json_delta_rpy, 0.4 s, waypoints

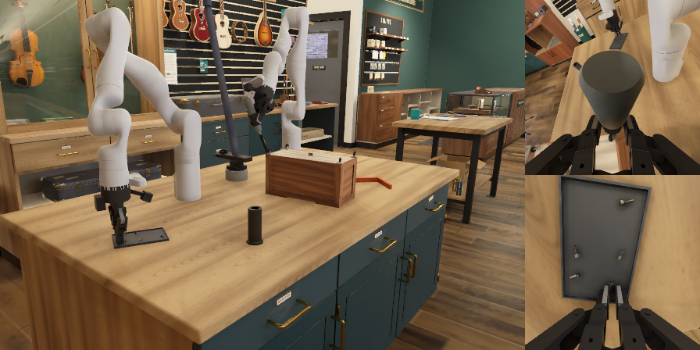R 252 -738 28, 0 0 -100, 94 -34 0, 9. L 198 -97 289, 27 -69 -67, -92 3 -40, 30. Camera 1226 -1304 464, -62 75 -24, 77 64 1

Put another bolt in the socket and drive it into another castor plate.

{"right": {"position": {"x": 0.0, "y": 0.0, "z": -1.0}, "rotation": {"roll": 0.1, "pitch": 0.0, "yaw": 0.0}, "grip": 0.11}, "left": {"position": {"x": -1.5, "y": -0.6, "z": 5.7}, "rotation": {"roll": 0.5, "pitch": 0.0, "yaw": 0.0}, "grip": 0.00}}
